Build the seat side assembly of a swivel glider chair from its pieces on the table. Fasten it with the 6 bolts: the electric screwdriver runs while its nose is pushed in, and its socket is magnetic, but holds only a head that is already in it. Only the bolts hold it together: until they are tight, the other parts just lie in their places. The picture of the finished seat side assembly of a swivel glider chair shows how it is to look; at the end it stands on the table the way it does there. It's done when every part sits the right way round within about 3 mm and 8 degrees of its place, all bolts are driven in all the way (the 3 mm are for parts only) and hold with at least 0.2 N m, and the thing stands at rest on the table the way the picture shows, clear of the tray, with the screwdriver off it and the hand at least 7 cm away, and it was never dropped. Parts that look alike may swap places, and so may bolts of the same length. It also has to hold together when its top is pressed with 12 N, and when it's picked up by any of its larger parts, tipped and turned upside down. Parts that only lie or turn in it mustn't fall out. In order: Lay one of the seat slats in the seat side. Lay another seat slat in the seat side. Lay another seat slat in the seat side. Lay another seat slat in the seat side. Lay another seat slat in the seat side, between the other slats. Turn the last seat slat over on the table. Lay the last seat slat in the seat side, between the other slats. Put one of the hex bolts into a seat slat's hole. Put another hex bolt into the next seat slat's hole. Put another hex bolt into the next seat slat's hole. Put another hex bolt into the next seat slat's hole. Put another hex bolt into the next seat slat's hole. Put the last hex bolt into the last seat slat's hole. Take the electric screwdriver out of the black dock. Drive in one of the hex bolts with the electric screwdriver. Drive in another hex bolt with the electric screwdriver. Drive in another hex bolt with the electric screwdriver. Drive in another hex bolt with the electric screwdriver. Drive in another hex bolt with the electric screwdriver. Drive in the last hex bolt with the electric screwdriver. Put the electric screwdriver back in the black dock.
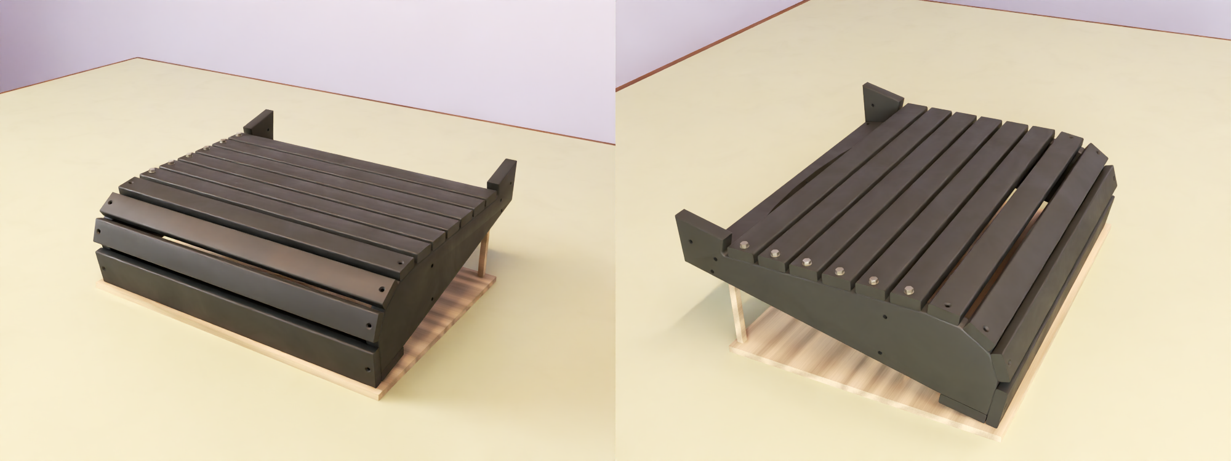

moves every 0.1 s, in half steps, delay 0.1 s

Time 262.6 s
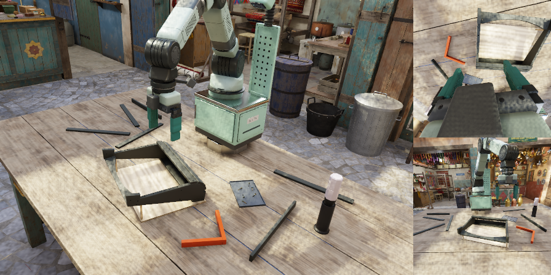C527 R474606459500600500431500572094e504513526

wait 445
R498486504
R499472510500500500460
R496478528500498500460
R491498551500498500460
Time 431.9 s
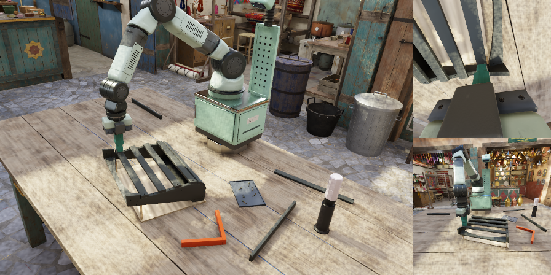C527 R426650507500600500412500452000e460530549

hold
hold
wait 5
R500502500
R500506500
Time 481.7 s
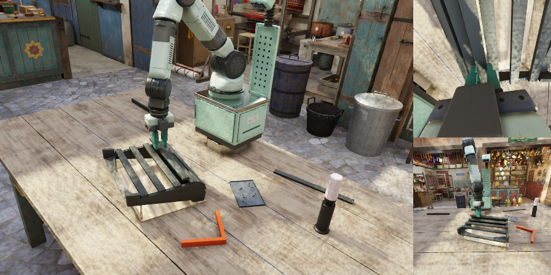C527 R464648511500600499412500452023e477515544

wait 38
R500506498
R500514498502500500500
R500518500
R500514500500500502500
R500510500
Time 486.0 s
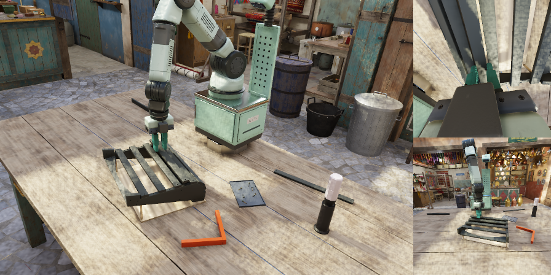C527 R464650511500600500412500452023e476517542

R500506500
hold
hold
hold
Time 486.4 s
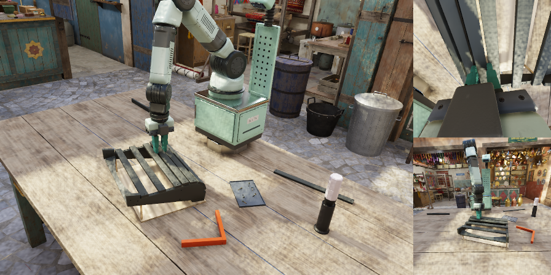C527 R464652511499600500412499452023e477518540

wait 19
R498500500500500500514
R498500500500500500504
hold
hold
R500498500
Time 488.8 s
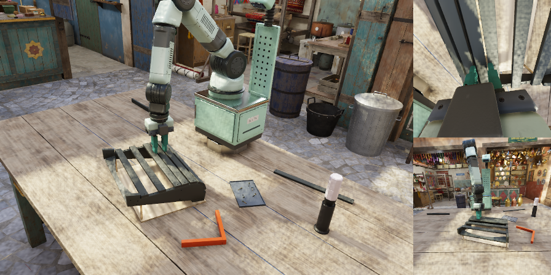C527 R463652511499600500412499452027e477518540

R500496500
R500494500
R500492500
R496492506500500500473
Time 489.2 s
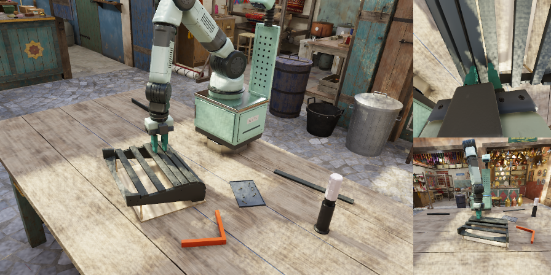C527 R463651511499600500412499452027e477517541

R489496519
R482498533
R476500543
R474500545500500498500
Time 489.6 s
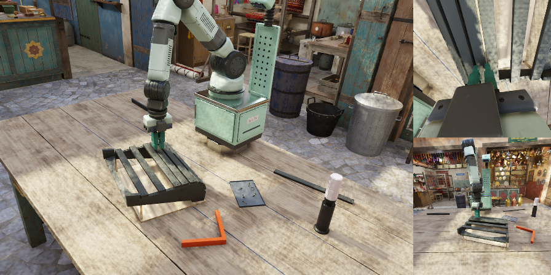C527 R461650515499600500412499452007e476516544

R478500541
R484502531
R493506516
R498508506
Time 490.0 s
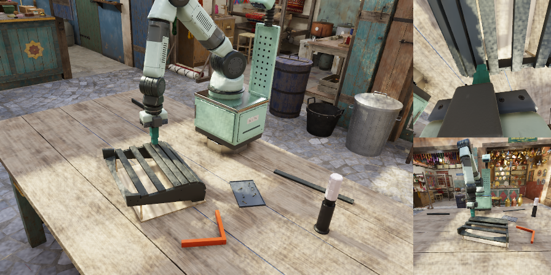C527 R456650523500600500412500452000e472516550

R498504502
hold
R500500500
hold
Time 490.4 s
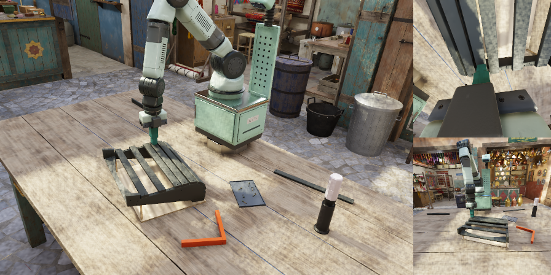C527 R456651524500600500412500452000e471516550

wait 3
R500502500
R500504500
R500506500
R500506500
R500504500
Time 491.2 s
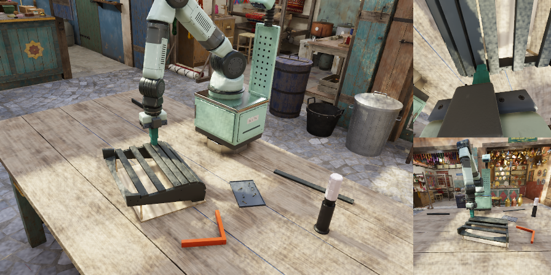C527 R456652524500600500412500452000e471517550

R500504500
hold
R500502502
R498502502
R498502500
R498502498
R502502496
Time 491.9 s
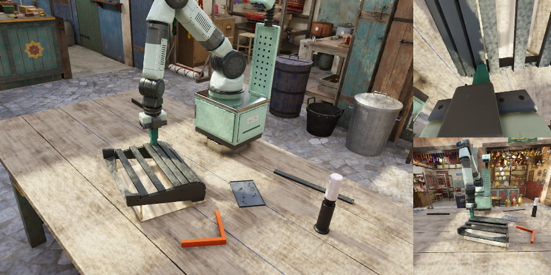C527 R456652524500600500412500452000e471517550

hold
R504502498
hold
R502502502
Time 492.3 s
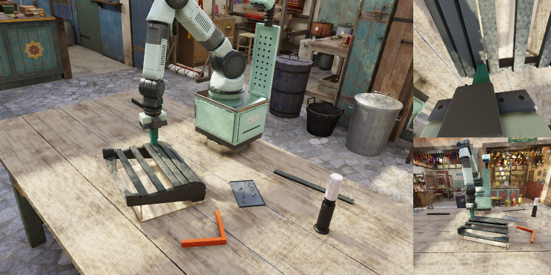C527 R456652524500600500412500452000e471517549

hold
R500502504
R498502502
R498502500
R500502498
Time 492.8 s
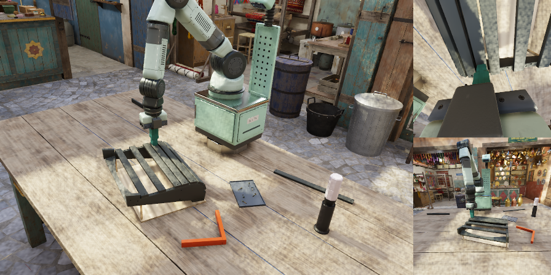C527 R456652524500600500412500452000e471517550

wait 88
R500500500
R500486502
R499470510500504500540
R494470532500510500540
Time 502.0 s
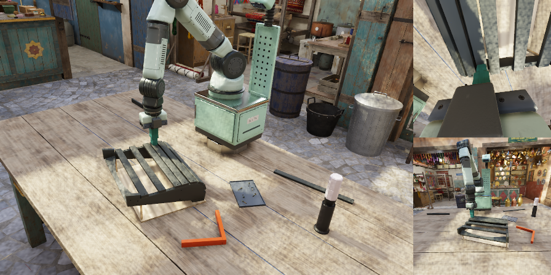C527 R456651524500600500412500452000e471516550

R487480555500514500540
R486492575500520500540
R483500589500524500533
R483502595500524500500
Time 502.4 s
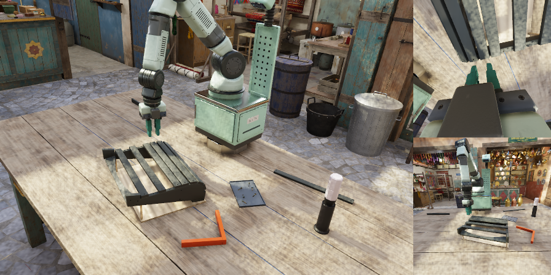C527 R454646535500600500408500462029e473512559

R483502593500524500500
R483506597500526500500
R481508597500526500500
R481506595500526500500
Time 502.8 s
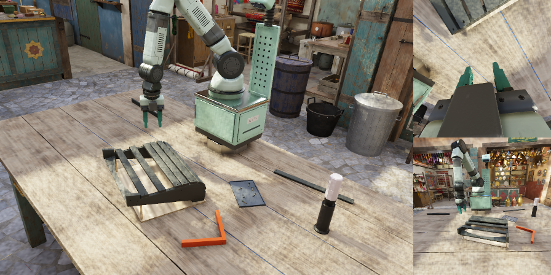C527 R450647556500600499402500480048e471511571

R481506595502526500500
R483508593502526500500
R483508595500524500500
R481508595500524500500
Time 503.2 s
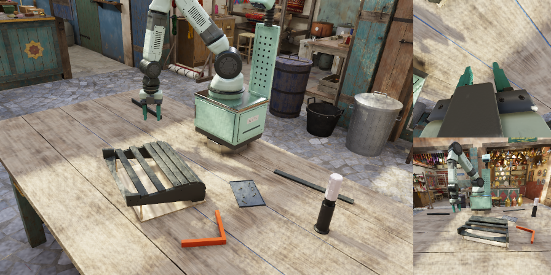C527 R447649577500600500400500499048e469512585

R479510595500526500500
R481510597502526500500
R483508597502526500500
R483510595500524502500
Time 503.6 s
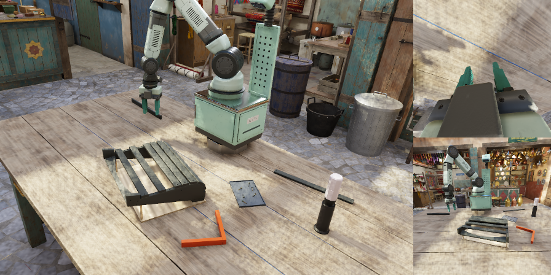C527 R443651598500600500402500518048e468515601

R483514597500526502500
R483516597500526500500
R483516597502524500500
R483516595502524500500
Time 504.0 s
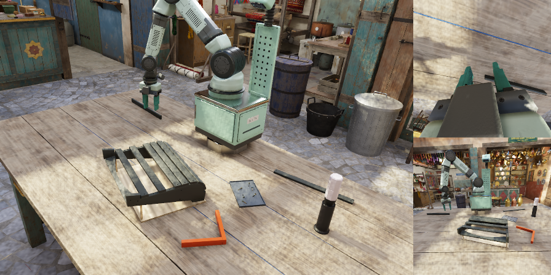C527 R439654619500600499407500537048e470519616

R483516591500526500500
R481520591500526500500
R483522591500524500500
R485524595502526500500
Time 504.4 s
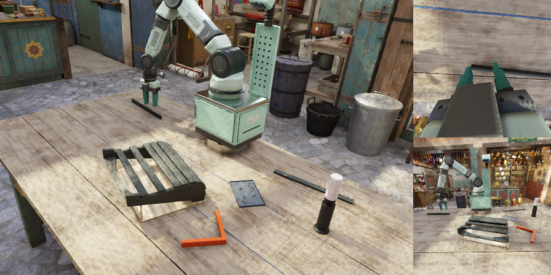C527 R435657639500600500416500554048e472527628

R485522593502524502500
R485520585500522502500
R484518581500522500500
R486516571500520500500
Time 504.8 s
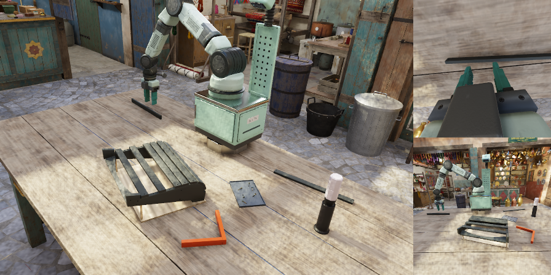C527 R432662659500600500427500568048e473536639

R489516557502516500500
R494518536502508500500
R495518516
R498512506500502500500
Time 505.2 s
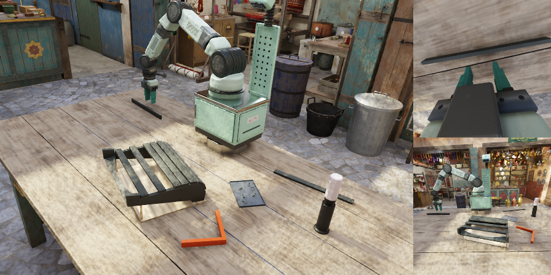C527 R430666671500600500435500576048e473543644

hold
hold
hold
hold
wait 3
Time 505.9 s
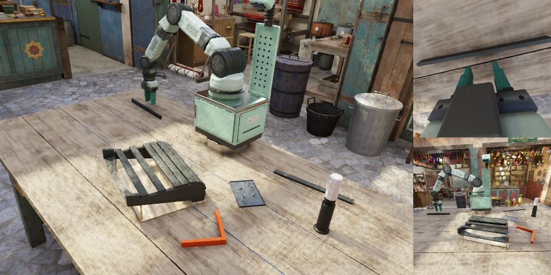C527 R430667672500600500436500577048e472545645

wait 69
R498506498
R498518496
R496528494
R494528494
R492520492
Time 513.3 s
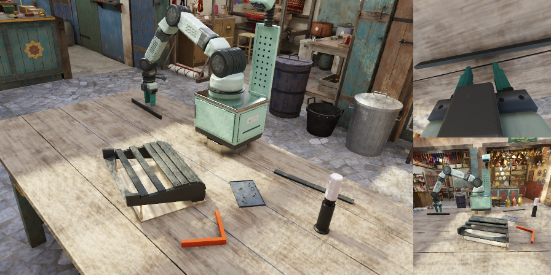C527 R429671671500600500436500577048e471547645

R492506492
R492498492
R492496492
R490496493
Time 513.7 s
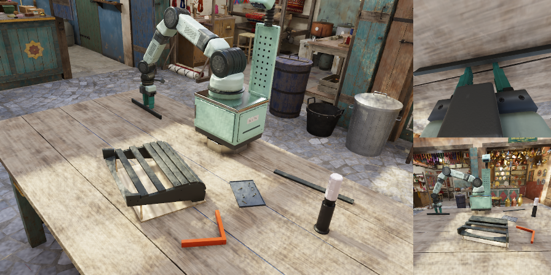C527 R428673670500600500436500577048e469549644

R490496493
R490496493
R492494492
R492490492
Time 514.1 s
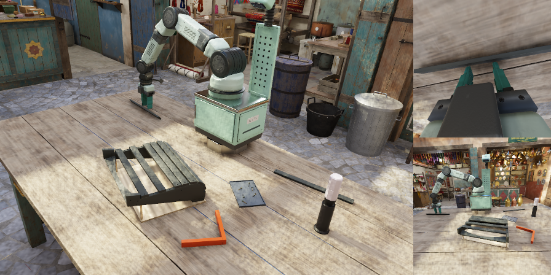C527 R425672668500600500436500576048e468549643

R494484492
R496484496
hold
hold
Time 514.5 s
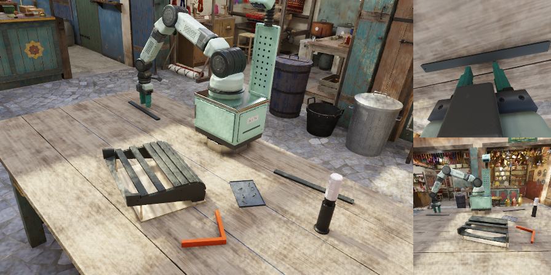C527 R424669667500600500436500577048e468547641

hold
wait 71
R498488500500498500500
R498472500500494500500
R492466506500480502500
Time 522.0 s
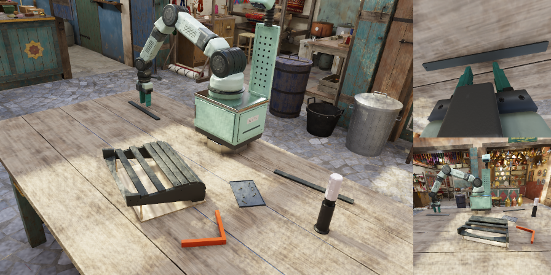C527 R424668667500600500435500576048e468546641

R485474513500460500500
R479486517500442500500
R473494517500428500500
R471500522500420500500
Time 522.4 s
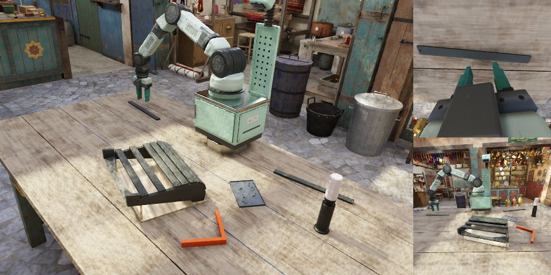C527 R420663670500600500413500550048e471545643

R467504526500418500500
R469508528500418500500
R469510526500416500500
R471510524500420500500
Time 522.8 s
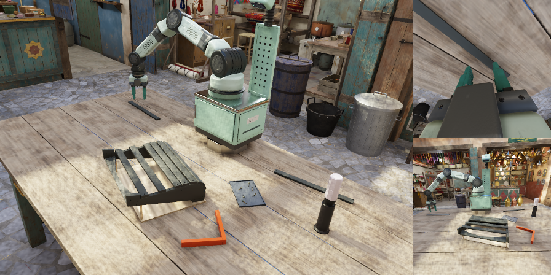C527 R413664675500600500401500490048e472553648

R473512519500426500500
R477520517500438502500
R483530513500454502500
R490534509500472500500
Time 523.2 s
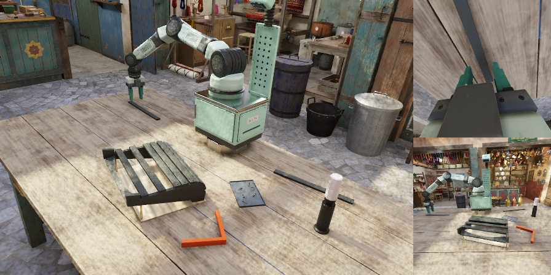C527 R408667679500600500418500443048e471564651

R496530504500488500500
R498518502
R500508500
hold
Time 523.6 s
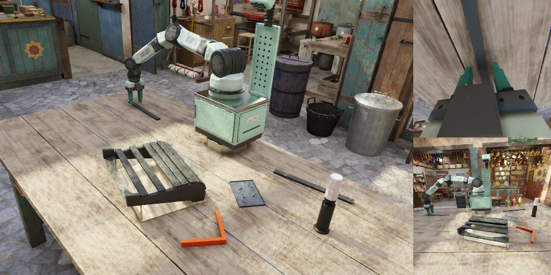C527 R407673680500600499424500435048e470570652

R500500500
hold
hold
R500500500500498500500
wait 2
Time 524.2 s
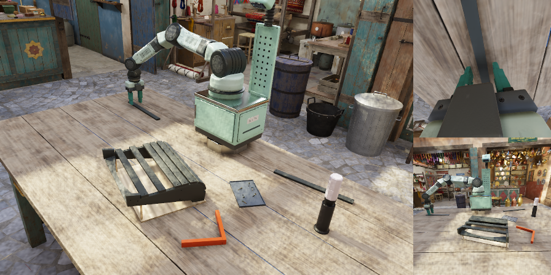C527 R407673680500600500424500435048e470570652

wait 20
R500502498500500500492
R502504496
R504508494
R504508496
R504508496
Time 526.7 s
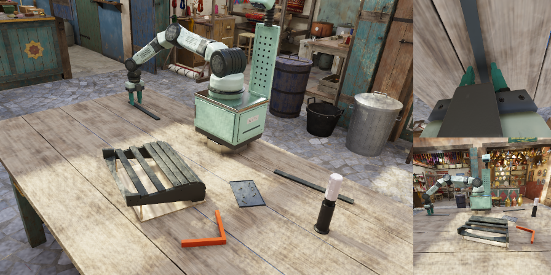C527 R407674679500600500424500435040e470570652

R504508496
R504508494
R506508494
R504508496
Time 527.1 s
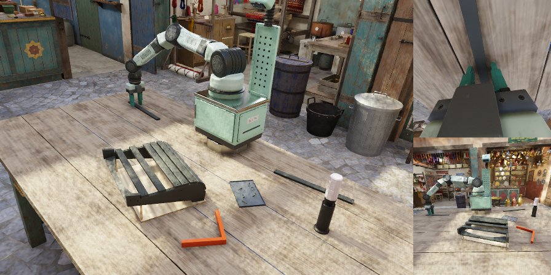C527 R408675678500600500424500435040e470570652

R502506500
R502506500
hold
R500504500
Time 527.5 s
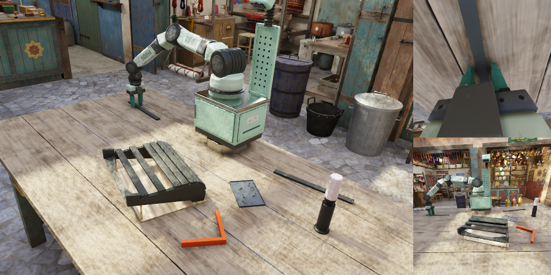C527 R409677678500600500424500435040e470571652

R498506500
hold
R500500500
hold
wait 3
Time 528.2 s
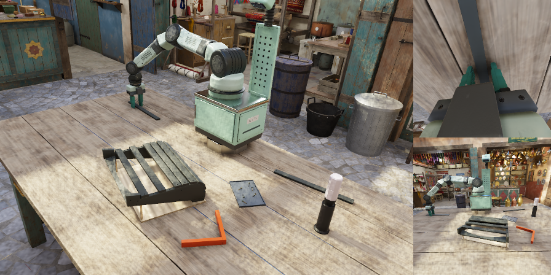C527 R409677678500600500424500435040e470571652

hold
R500498500
R500492500
R500490500500500500470
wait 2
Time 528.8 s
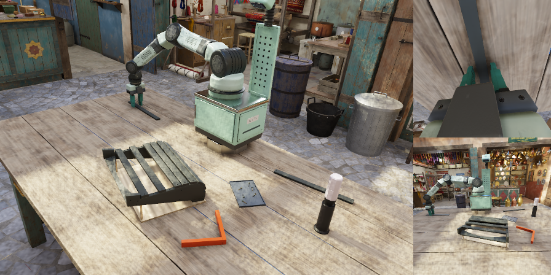C527 R409676678500600500424500435030e470570652

hold
hold
hold
hold
hold
hold
hold
hold
hold
hold
hold
hold
hold
hold
hold
hold
hold
hold
hold
hold
hold
hold
hold
R500500500500500500500
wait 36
R500492498
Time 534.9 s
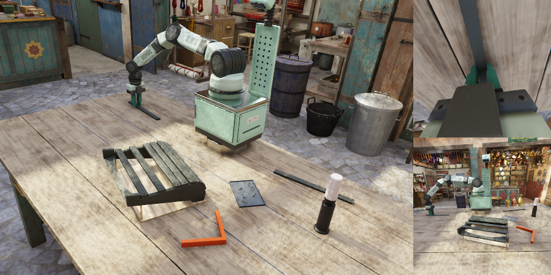C527 R409676678500600500424500435023e470570652

R500474498
R503456488
R508440470
R513434449500502500500
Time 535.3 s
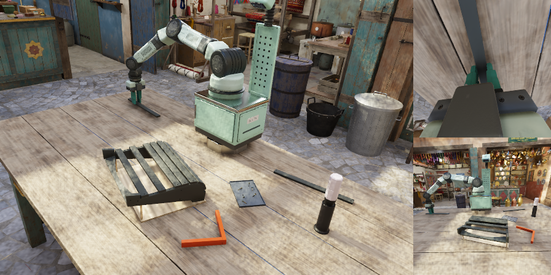C527 R409669676500600500424500435023e471565652

R519442435
R522448423498502498500
R522446417498504498500
R519444415
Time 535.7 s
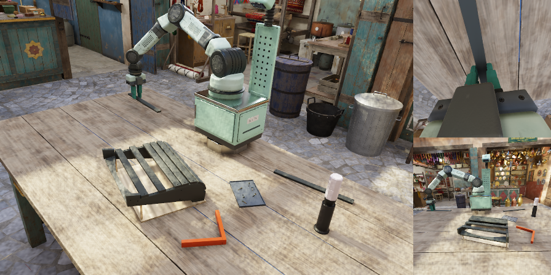C527 R413656661500600500423500437023e474547647

R517446415500502500500
R519452413
R521456413498504498500
R523464413498504498500
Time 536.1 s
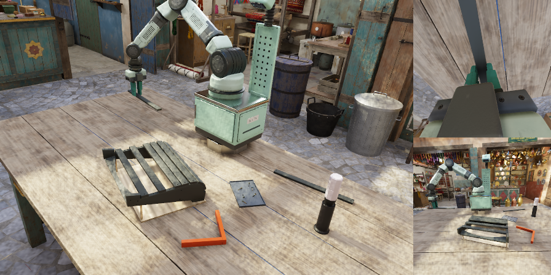C527 R418645642499600500422500438023e476531638

R523472411
R525478407500502500500
R527484404500504500500
R527492404498504498500
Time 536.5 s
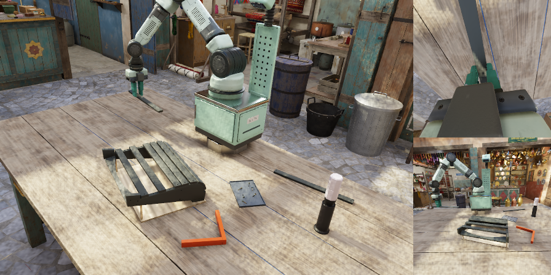C527 R423640622499600501420500440023e477520626

R525496403498504498500
R525500399
R523502399500502500500
R521502401500504500500
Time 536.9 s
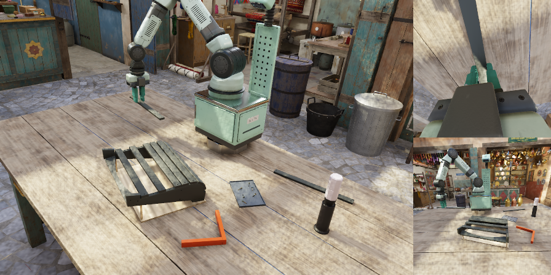C527 R428639601500600500418500442023e475515614

R523500399e489490447
R523498405498502500500
R525500401498504500500
R523502399
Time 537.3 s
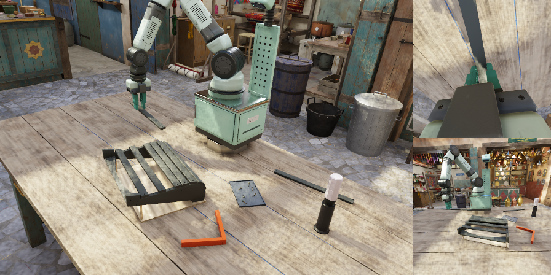C527 R433639579499600500417499444023e472512602

R523502401500502498500
R525502401500504498500
R527502402
R529500402498502500500
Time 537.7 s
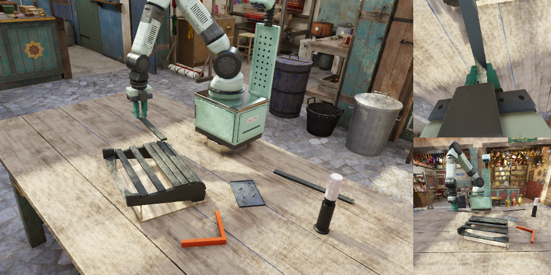C527 R438640557500600500415500447023e470511587

R525500403498504500500
R523502401
R521506403500502500500
R523506403500504500500
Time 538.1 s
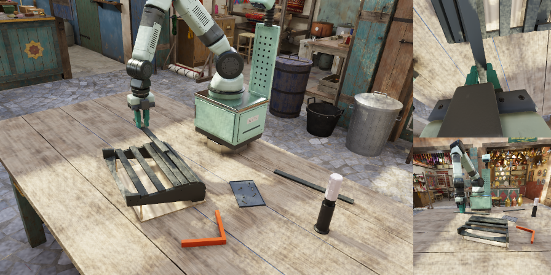C527 R443640536500600500414500449023e469512572

R527506400
R525504405498502500500
R521504413498502500500
R518510425
